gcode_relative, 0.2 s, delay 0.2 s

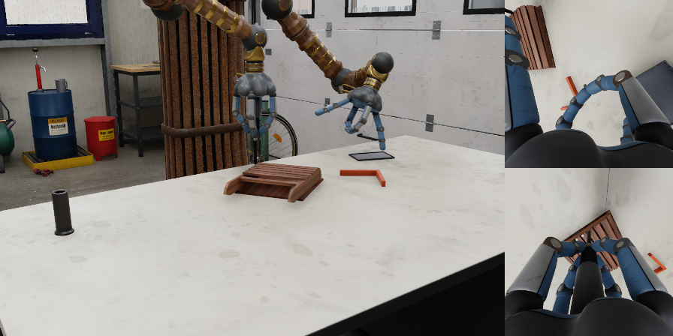R 509 -153 937, 0 0 -100, 70 71 0, 23, tips 0 -22 179, 23 -1 179, 1 20 178, -20 0 179. L 533 238 875, 0 -53 -85, -92 32 -20, 0, tips 0 7 161, 141 0 162, 0 -7 162, -138 0 163. Base. Camera 1903 -1074 1266, -81 53 -27, 55 84 -2

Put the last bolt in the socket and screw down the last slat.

T1 G91 G1 X0.7 Y1.2 Z-2.3 A0.0 B0.0 C0.0 S7.8
T1 M100 (thumb) 0.0 -19.8 15.3
T1 M100 (index) 26.6 -0.8 24.0
T1 M100 (middle) 0.1 25.6 23.0
T1 M100 (ring) -26.9 1.1 24.3
T2 G91 G1 X6.7 Y-36.5 Z10.3 A-7.3 B4.7 C4.4 S0.0
